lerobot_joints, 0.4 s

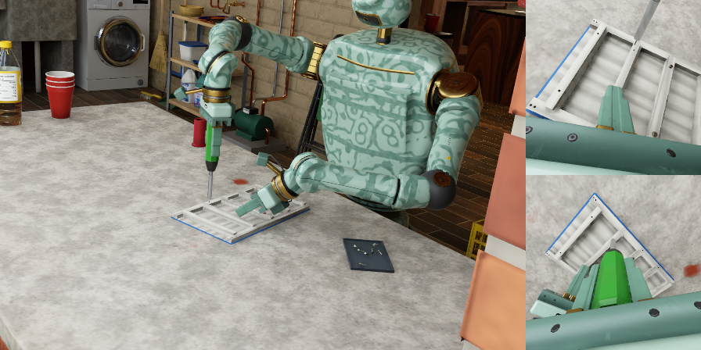R joints 123 14 -114 65 -95 97 -139, 627 -104 928, 0 0 -100, -42 -91 0, 31. L joints 67 25 -60 85 -120 59 -43, 613 -1 799, 26 -72 -65, -94 -35 0, 0. Torso joints 206. Base. Camera 1642 1023 1415, -69 -64 -34, -70 70 9
{"right_j1.pos": 122.9, "right_j2.pos": 13.6, "right_j3.pos": -113.8, "right_j4.pos": 64.8, "right_j5.pos": -94.9, "right_j6.pos": 97.4, "right_j7.pos": -139.3, "right_grip.pos": 28, "left_j1.pos": 67.0, "left_j2.pos": 24.9, "left_j3.pos": -60.5, "left_j4.pos": 85.2, "left_j5.pos": -119.9, "left_j6.pos": 59.4, "left_j7.pos": -42.9, "left_grip.pos": 0, "t1.pos": 206.2, "forward.pos": 0.0, "left.pos": 0.0, "turn_left.pos": 0.0}

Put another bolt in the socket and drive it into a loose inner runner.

{"right_j1.pos": 122.6, "right_j2.pos": 14.2, "right_j3.pos": -113.6, "right_j4.pos": 66.3, "right_j5.pos": -95.1, "right_j6.pos": 96.6, "right_j7.pos": -137.9, "right_grip.pos": 19, "left_j1.pos": 66.4, "left_j2.pos": 24.5, "left_j3.pos": -60.6, "left_j4.pos": 84.7, "left_j5.pos": -120.0, "left_j6.pos": 58.7, "left_j7.pos": -43.1, "left_grip.pos": 0, "t1.pos": 206.3, "forward.pos": 0.1, "left.pos": 0.0, "turn_left.pos": 0.0}
